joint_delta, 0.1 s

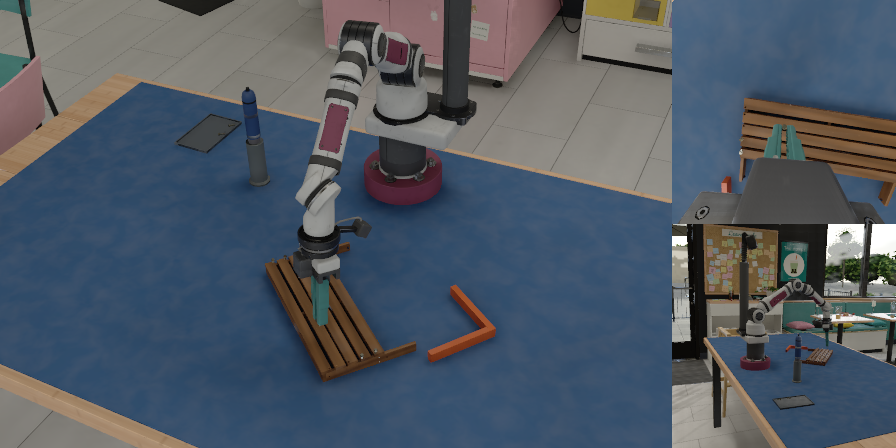R joints -9 50 75 -17 57 32, 514 78 79, 10 -1 -99, -60 -79 -6, 6. Camera 1446 665 1130, -68 -40 -61, -46 88 -6

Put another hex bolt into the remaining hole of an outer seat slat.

R435553419384489594494
